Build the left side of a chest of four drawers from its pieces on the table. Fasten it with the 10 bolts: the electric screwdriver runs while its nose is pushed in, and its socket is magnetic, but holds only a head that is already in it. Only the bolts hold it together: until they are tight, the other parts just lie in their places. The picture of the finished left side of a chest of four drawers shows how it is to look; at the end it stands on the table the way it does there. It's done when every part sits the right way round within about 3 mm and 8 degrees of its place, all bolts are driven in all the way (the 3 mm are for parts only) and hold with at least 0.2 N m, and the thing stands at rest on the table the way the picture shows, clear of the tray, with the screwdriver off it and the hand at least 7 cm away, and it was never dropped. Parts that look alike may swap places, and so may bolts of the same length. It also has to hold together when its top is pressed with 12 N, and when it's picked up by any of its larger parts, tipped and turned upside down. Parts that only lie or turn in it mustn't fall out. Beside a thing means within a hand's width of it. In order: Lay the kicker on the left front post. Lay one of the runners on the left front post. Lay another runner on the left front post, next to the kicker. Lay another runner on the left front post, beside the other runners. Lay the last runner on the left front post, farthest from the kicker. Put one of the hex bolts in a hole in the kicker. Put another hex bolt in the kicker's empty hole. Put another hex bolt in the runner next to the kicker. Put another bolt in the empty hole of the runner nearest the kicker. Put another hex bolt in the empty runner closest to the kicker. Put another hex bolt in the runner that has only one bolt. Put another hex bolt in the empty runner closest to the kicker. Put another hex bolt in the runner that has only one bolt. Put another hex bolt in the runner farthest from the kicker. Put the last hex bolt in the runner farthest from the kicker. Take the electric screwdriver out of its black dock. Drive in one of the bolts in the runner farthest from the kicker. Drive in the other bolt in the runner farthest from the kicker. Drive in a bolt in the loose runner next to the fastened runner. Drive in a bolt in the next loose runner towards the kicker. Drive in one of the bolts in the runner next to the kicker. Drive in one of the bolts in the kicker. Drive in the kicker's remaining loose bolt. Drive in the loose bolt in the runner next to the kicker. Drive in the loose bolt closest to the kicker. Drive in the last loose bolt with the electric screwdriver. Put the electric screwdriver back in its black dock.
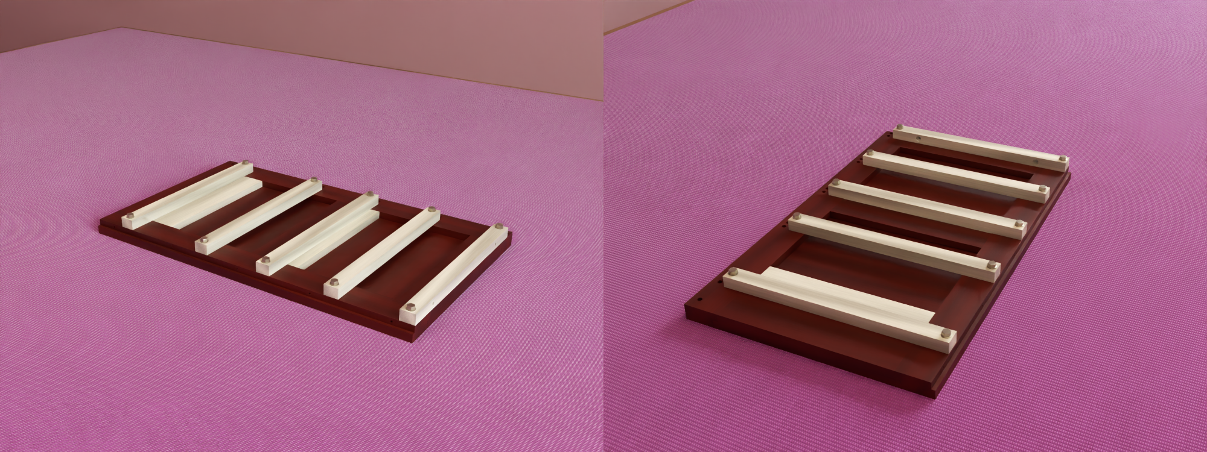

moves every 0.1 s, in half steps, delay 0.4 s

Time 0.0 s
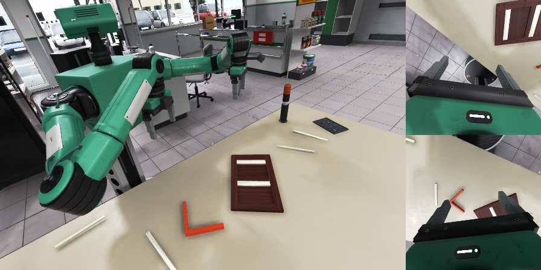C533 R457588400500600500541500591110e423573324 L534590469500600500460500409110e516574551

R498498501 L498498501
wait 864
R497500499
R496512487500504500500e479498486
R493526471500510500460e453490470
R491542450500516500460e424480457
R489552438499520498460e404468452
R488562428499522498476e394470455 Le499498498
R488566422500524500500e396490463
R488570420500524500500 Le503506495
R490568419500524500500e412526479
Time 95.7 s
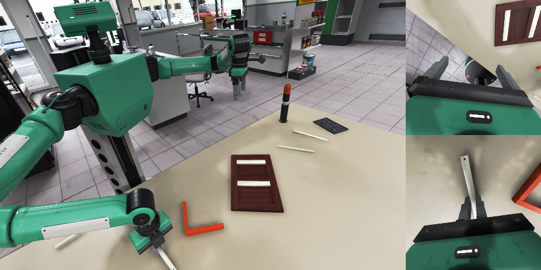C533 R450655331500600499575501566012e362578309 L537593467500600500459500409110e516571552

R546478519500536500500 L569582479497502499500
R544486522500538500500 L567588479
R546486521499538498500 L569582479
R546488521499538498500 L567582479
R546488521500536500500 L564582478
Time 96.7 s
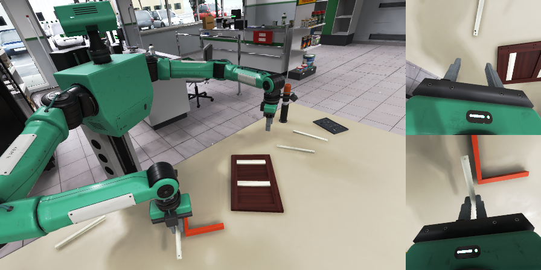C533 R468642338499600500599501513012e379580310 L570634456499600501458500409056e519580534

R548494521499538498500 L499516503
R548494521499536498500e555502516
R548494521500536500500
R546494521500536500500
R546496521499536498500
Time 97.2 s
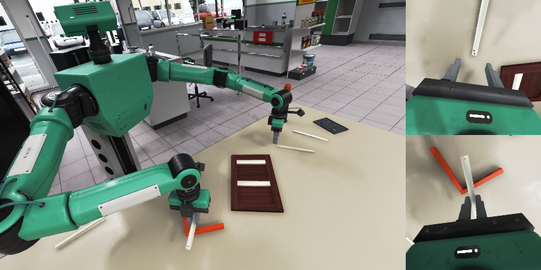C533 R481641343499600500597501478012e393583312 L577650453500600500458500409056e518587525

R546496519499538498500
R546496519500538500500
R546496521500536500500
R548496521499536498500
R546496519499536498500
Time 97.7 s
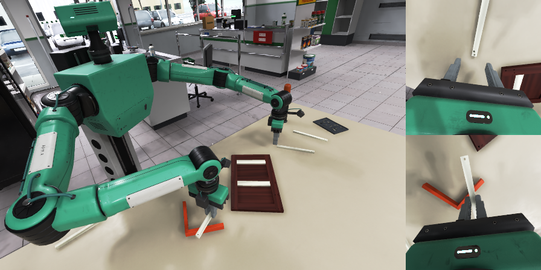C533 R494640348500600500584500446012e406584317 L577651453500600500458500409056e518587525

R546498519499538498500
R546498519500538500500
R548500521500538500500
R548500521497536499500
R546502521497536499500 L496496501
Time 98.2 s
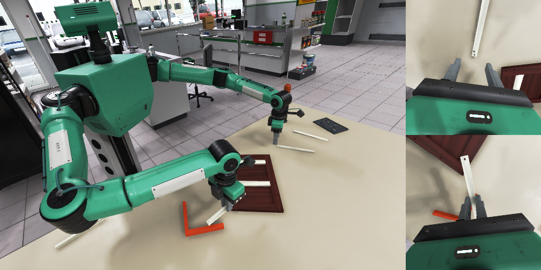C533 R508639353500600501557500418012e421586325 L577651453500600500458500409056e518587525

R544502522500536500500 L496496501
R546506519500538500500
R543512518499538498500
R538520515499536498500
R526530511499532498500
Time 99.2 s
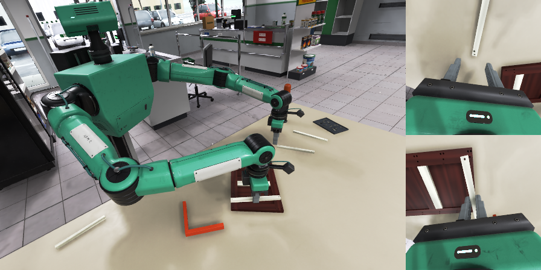C533 R531645362500600500495500400012e440589341 L577651454500600500458500409056e518587526

R498500501
hold
hold
hold
hold
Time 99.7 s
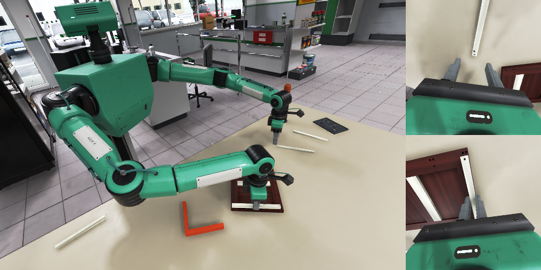C533 R532654363500600500488500401012e440593343 L577651454500600500458500409056e518587526

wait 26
R498498501500502500500
R496502501
R496504501
hold
R497502499
R498502501
R498502501
R498502501
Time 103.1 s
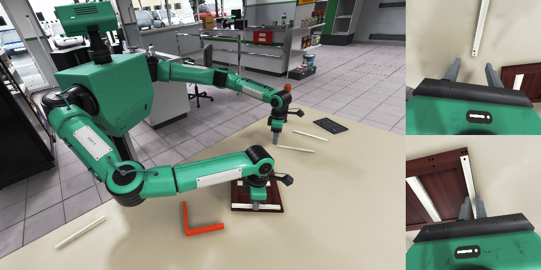C533 R532655363500600500488500401012e440593344 L577651454500600500458500409056e518587526

hold
R498502501
R498502501
R498504501
hold
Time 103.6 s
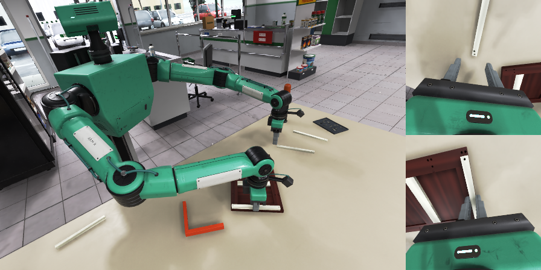C533 R532656363500600500488500401012e440594344 L577651454500600500458500409056e518587526

R498498501
hold
hold
hold
hold
hold
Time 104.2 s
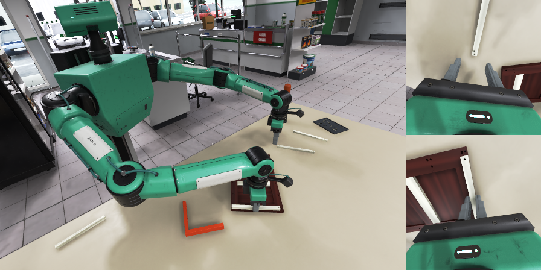C533 R532656363500600500488500401012e440594344 L577651454500600500458500409056e518587526

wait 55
L500498500500500500476
L513504494
L525510486
L528516483
L525520486
L514522491
L503522497
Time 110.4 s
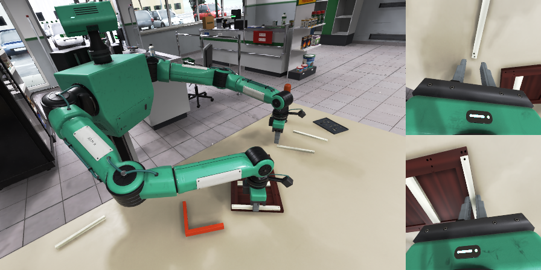C533 R532656363500600500488500401012e440594344 L579652453500600500459500409032e518587524

L498518501
L496512501498500501490
L498506501
L498502501499500498500
hold
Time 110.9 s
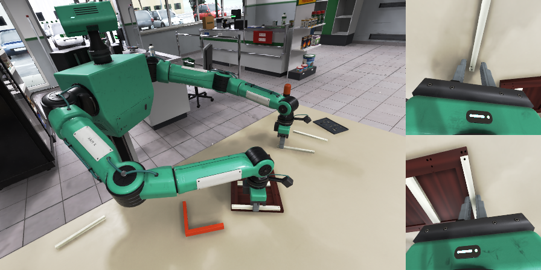C533 R532656363500600500488500401012e440594344 L584658450499600500459500409032e517589514

hold
L498498501500500500478
hold
hold
hold
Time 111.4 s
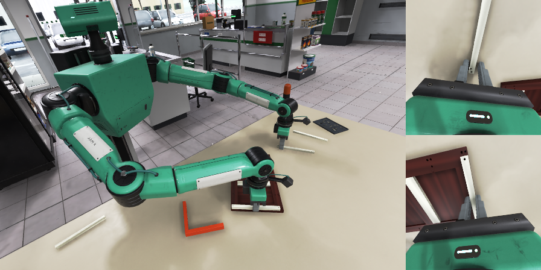C533 R532656363500600500488500401012e440594344 L584659450500600500458500409022e517590514

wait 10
L496498501
hold
hold
hold
R498498501500500500514
hold
hold
hold
hold
L498482501
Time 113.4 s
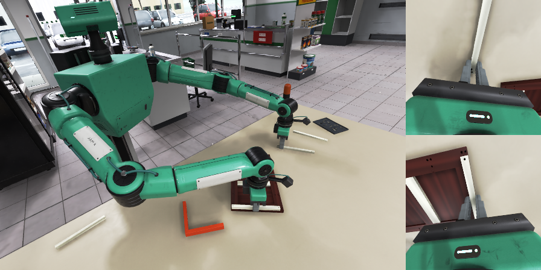C533 R532656363500600500488500401020e440594344 L584659450500600500458500409011e517590514

L496462501
R496484501503502497500 L494442500497502505500
R496462501506504492500 L489432499491504511500
R498448501512508486500 L472438496484506515500e505480515
R496446501519512481512 L451452492479508521500
R490448509523516478500 L438462490476508524500
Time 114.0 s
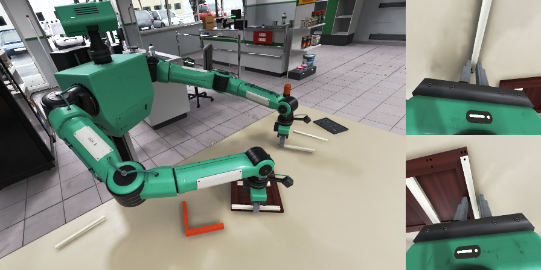C533 R532656363500600500488500401026e440594343 L584654450499600499458499409011e518588516

R482454522525516478500 L435470487475510527500
R477460532525514478500 L435472487475510527500
R474464537526514477500 L433474487474508525500
R471470540527514479500 L434474489474508525500
R469472541528514481500 L431474488472508525500e492526528
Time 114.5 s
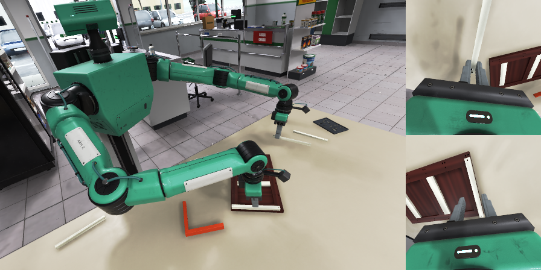C533 R531644363514598512480515403038e432592336 L575642448484598485455480413011e518586523

R469476543528512481500 L431478486472508523500
R467478544528512481500 L433478487474508523500
R468476545530512480500 L433478487472508523500
R468478545530512482500 L433478487472506523500
R468478545530510482500 L433478487471506521500
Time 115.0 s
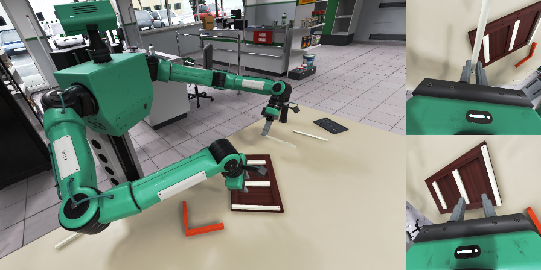C533 R524635373536588531473542413038e417599327 L558635445461585466456450425011e516592532

R468480545532510482500 L431478488471506521500
R468480545533510484500 L431480488471506521500
R468480545533508484500 L431480486469506522500e478540515
R470480547533506484500 L431480486469504522500
R472480544531508484500 L433480487471504521500
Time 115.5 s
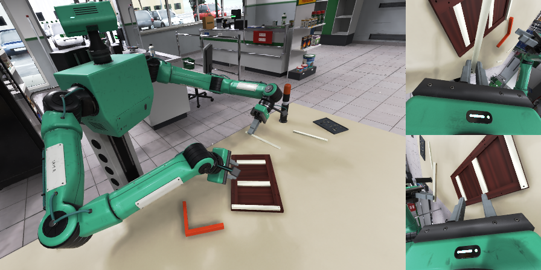C533 R516630385555569547474567431038e402608324 L540629441442564449465425444011e511602540

R473480548531506484500 L433480487471504521500
R474480550533506484500 L431480486469502520500
R476482551533504486500 L433480487470502520500
R479482555533504486500 L436482488470502520500
R491484553533502484500 L446484489476502516500
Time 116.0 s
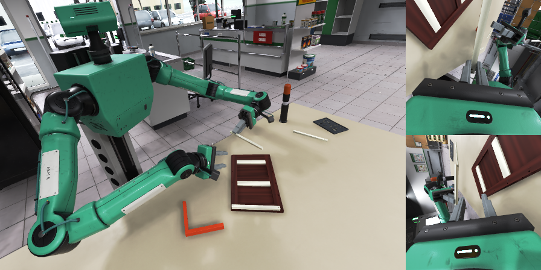C533 R508624399569541559482589459038e387619326 L520624437429533438482406471011e503616546

R506486555535502483500 L455488491481500514500
R521492548527502487500e523536539 L474492496488500508500
R532498542517500493500 L489496499
R533498534508500498500
R529498525504500499500
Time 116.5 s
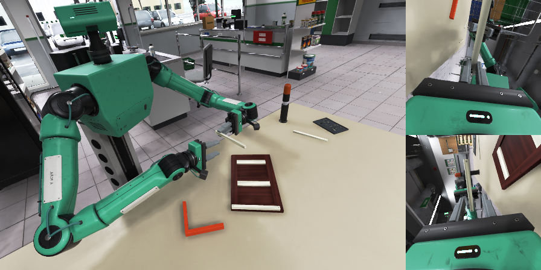C533 R504620413575511565495599488038e382632335 L504619434425504434498400496011e493628547

R515496514
R504498507
hold
R498498501
hold
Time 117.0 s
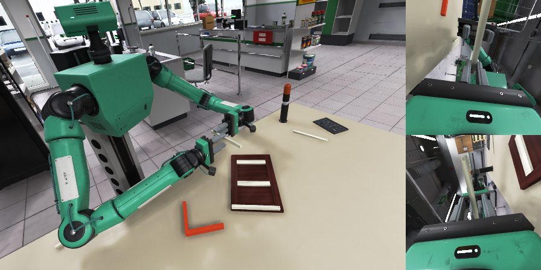C533 R511619421576500566500600500038e390636342 L502619433425500434500400500011e492629547

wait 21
R498498501500500500486
hold
R498496501500500500466
hold
hold
hold
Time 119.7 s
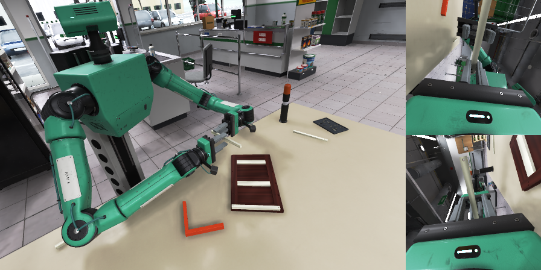C533 R512619422575500566500600500024e391636342 L502619433425500434500400500011e493629547

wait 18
L498498501500500500520
hold
hold
hold
R494498495 L501500504
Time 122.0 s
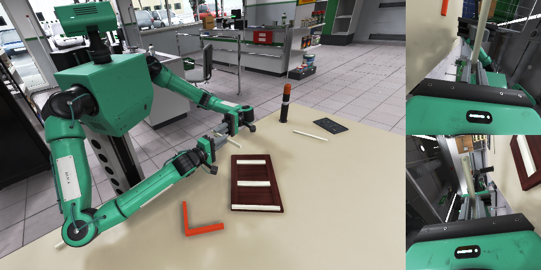C533 R512619422575500566500600500012e391636342 L502619433425500434500400500017e493629547

R484500482 L514500517
R480504470496500501500 L527498527e507486510
R495508470489500504500 L536498535
R513512473480500508500 L538498536
R522514476471498513500 L535498531
R523516478467498514500 L524498524
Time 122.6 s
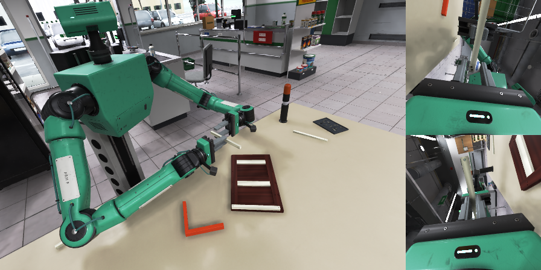C533 R510620419576500566499600500012e387635340 L504619435425500434500400500031e493627548

R521516479465498515500 L510498512
R521514479465496515500 L501498504
R521514479465494517500
R519514481465494517500 L498498501
R521514481465492517500
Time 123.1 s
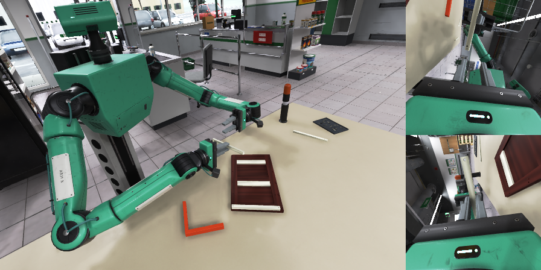C533 R515624412574523564490597477012e394627334 L513619443425500434500400500031e494625551

R521514481465492517500
R521514479465490517500e558452497
R521516479466490519500
R521516479468490518500
R519516481470488518500 L496498501
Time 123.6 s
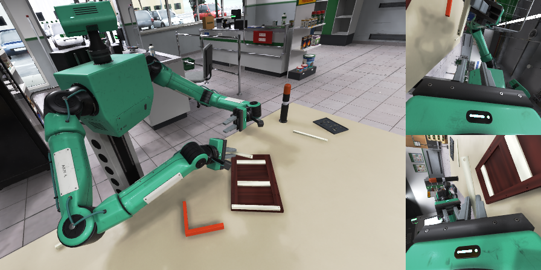C533 R521628407564553556478582447012e407616332 L513619443425500434500400500031e494625551

R519516481469488520500
R519516481469488520500
R519518481470486520500
R519518481470486520500
R519518481471486521500
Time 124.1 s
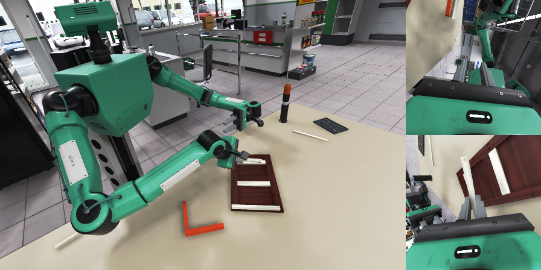C533 R527633401547577542473558423012e422605333 L513619443425500434500400500031e494625551

R517520482471486521500
R514524485474484523500
R510526486474484523500 L497498499
R507528489474484523500
R503530495477486522500
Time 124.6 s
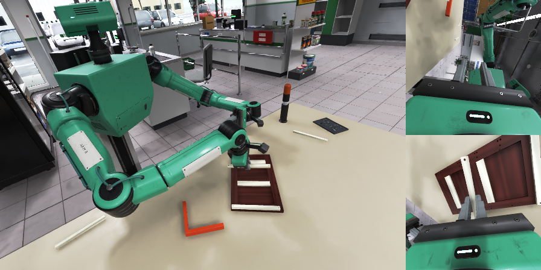C533 R532638396528593525475533409012e435597340 L513619443425500434500400500031e494625551

R499536498483490518500
R497538499488492510500
R496536499495496504500
R496530499
R497516499
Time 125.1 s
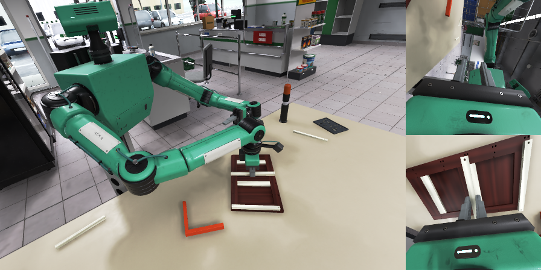C533 R535647393503600504485504401012e449591354 L513619443425500434500400500031e494625551

hold
hold
hold
hold
hold
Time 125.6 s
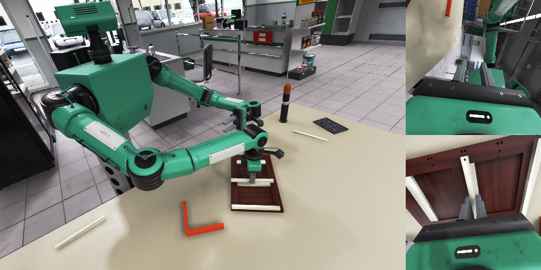C533 R535654393499600500488500401012e450593356 L513619443425500434500400500031e494625551

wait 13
R498498501
R498500501
R500502500
R500504500
hold
R498502501
hold
R497502499
R497502499
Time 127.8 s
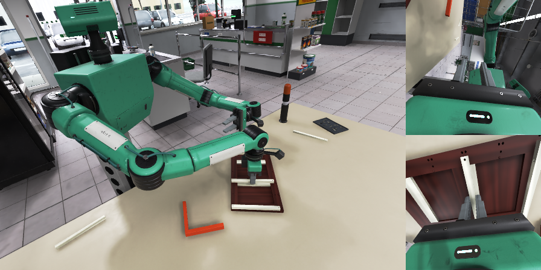C533 R535655393499600500488500401012e450593357 L513619443425500434500400500031e494625551

hold
R498502501
hold
R498504501 L497498499
hold
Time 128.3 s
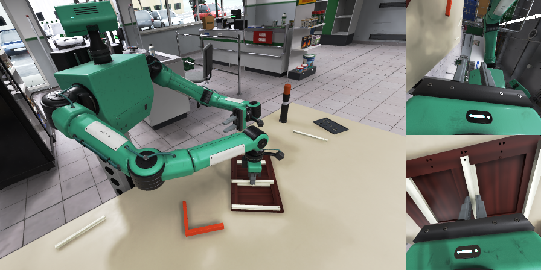C533 R535656393499600500488500401012e450594357 L513619443425500434500400500031e494625551

R498498501
hold
L498498501
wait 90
R497498499500500500514
hold
hold
hold
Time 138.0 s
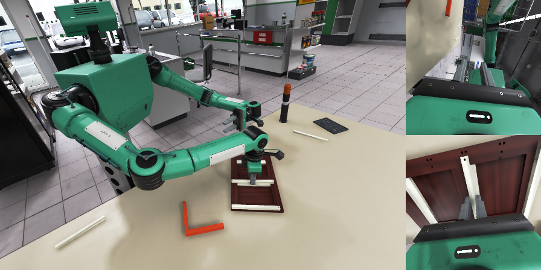C533 R535656393499600500488500401012e450594357 L513619443425500434500400500031e494625551

hold
R498484501500498500500
R496462499500496500530
R485442492502490499500
R466434485502482499500
R442444470500478500500
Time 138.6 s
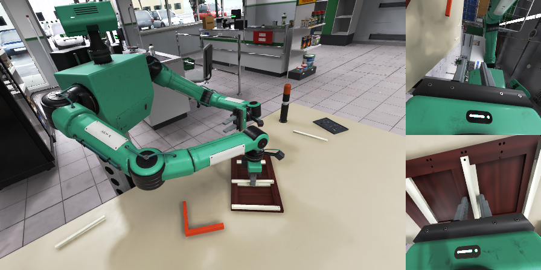C533 R535656393499600500488500401026e450594357 L513619443425500434500400500031e494625551

R419466456500476500500
R405484450500476500500
R398492448501476502500
R399496450501476502500
R401498449501474502500
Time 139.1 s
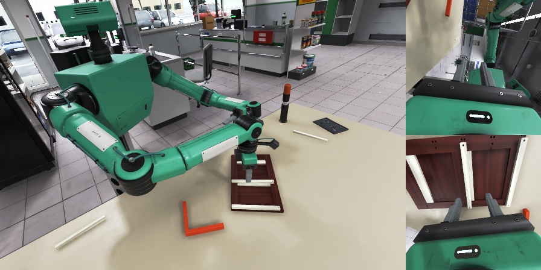C533 R525642388500600500504500400056e442588344 L513619443425500434500400500031e494625551

R399500450501474502500
R401500449501474502500
R400500447501474502500
R400500447501476502500
R399500445501476502500
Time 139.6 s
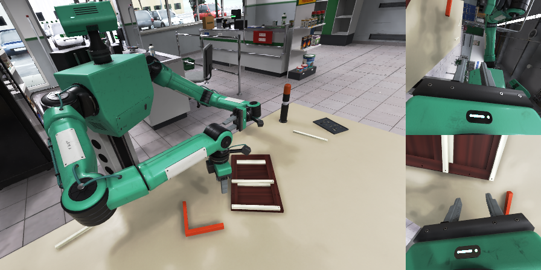C533 R501640376500600500525500403056e424588328 L513619443425500434500400500031e494625551

R402500447500476500500
R402502447500474500500
R400502447501474502500
R401502449501476502500
R401502451500476500500
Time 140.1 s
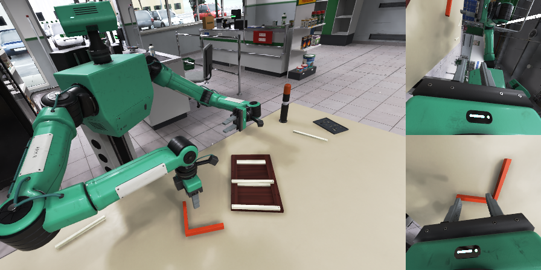C533 R472641360500600500549500413056e392584312 L513619443425500434500400500031e494625551

R401502451500476500500
R401502451501476502500
R401502451501476502500
R402502448498474501500
R405502450498474501500
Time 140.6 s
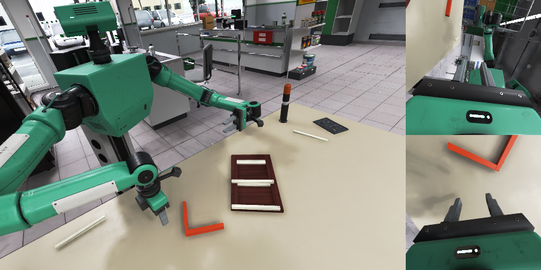C533 R448641348500600500567500425056e367578309 L513619443425500434500400499031e494625551

R403502450500476500500
R403502450500476500500
R401504451500476500500
R403504450501476502500e419456548
R401502449501474502500
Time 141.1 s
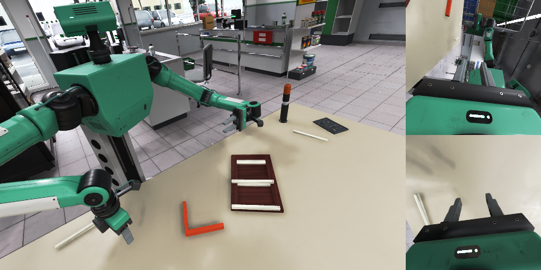C533 R422642334500600500582500443056e336566314 L512619443425500434500400499031e494625550

R402502448500474500500
R402504448500476500500e443458551
R414510458500478500500
R428518464498480501500
R453528477498484501500
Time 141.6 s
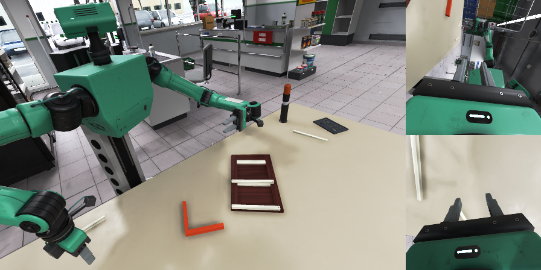C533 R392644319500600500594500466056e308550330 L512619443425500434500400499031e495626550

R481536491500490500500
R498530501
hold
R499500503
hold
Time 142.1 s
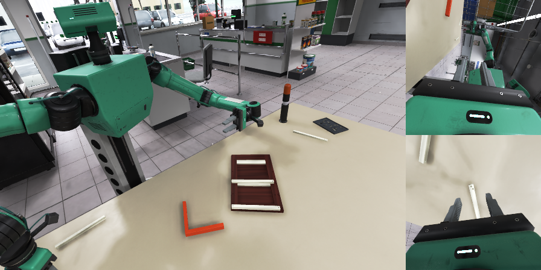C533 R377649311500600500598500481056e302544337 L512619443425500434500400499031e494625550

hold
hold
hold
hold
hold
hold
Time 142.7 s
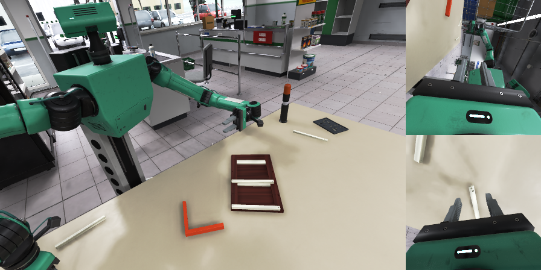C533 R377652311500600500598500481056e303545335 L512619443425500434500400499031e495625550

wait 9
R499498503500500500477
R499506503
R497518503
R497522503
R499520504
R501516502
R501512502498500501490
R499508503
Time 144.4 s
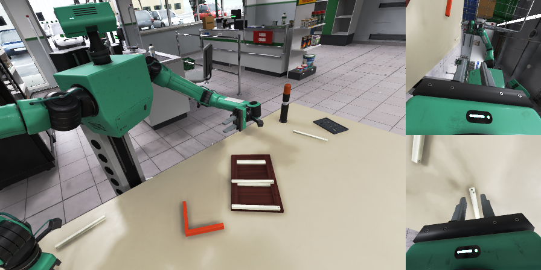C533 R376656311500600500598500481033e305546334 L512619443425500434500400499031e495625550

R499504503
hold
hold
R499498503500500500478
hold
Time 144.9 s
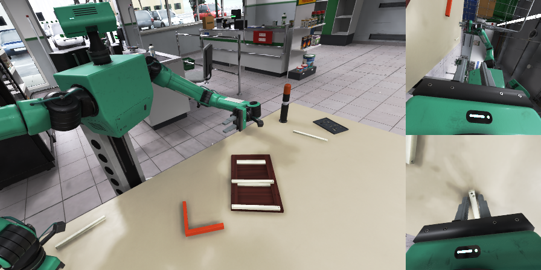C533 R377659311500600500598500481023e306547332 L512619443425500434500400499031e495625550

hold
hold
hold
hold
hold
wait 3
